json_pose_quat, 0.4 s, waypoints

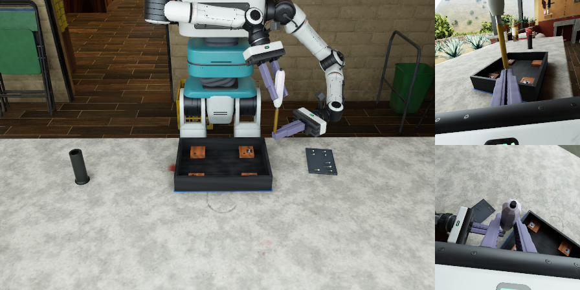R 463 180 257, 56 33 -76, 51 -86 0, 28. L 456 188 100, 46 -88 -10, -89 -46 0, 2. Base. Camera 1538 -31 781, -83 1 -56, 1 100 0
{"right": {"position": [0.463, 0.180, 0.257], "rotation": [0.091, -0.906, -0.246, -0.331], "gripper": 0.028}, "left": {"position": [0.456, 0.188, 0.100], "rotation": [0.347, 0.635, -0.383, 0.574], "gripper": 0.002}, "base": [0.000, 0.000, 0.000]}

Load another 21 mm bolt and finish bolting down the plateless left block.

{"right": {"position": [0.463, 0.180, 0.256], "rotation": [0.065, -0.922, -0.178, -0.337], "gripper": 0.000}, "left": {"position": [0.454, 0.187, 0.100], "rotation": [0.305, 0.659, -0.336, 0.600], "gripper": 0.000}}
